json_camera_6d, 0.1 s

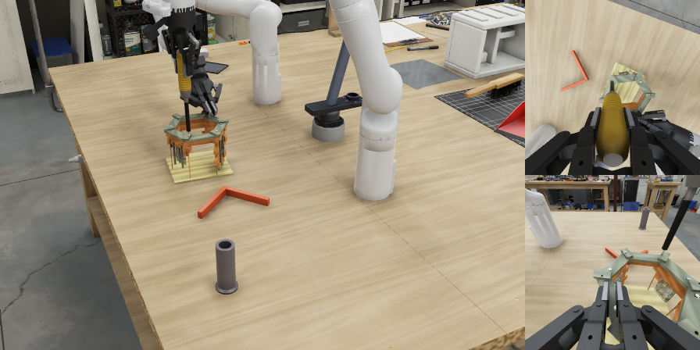R -146 -187 1630, 41 77 -49, -89 23 -38, 8. L -191 -265 1423, 0 86 51, -66 -38 64, 30. Camera 827, 0 -86 -51
{"right": {"position": [-0.146, -0.187, 1.630], "rotation": [0.184, -0.592, -0.785, -0.894, 0.231, -0.384], "gripper": 0.008}, "left": {"position": [-0.191, -0.265, 1.423], "rotation": [-0.750, 0.342, -0.566, -0.661, -0.385, 0.644], "gripper": 0.030}}

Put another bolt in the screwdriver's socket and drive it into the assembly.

{"right": {"position": [-0.146, -0.187, 1.631], "rotation": [0.184, -0.591, -0.785, -0.894, 0.232, -0.384], "gripper": 0.009}, "left": {"position": [-0.191, -0.266, 1.423], "rotation": [-0.750, 0.341, -0.567, -0.662, -0.386, 0.643], "gripper": 0.000}}
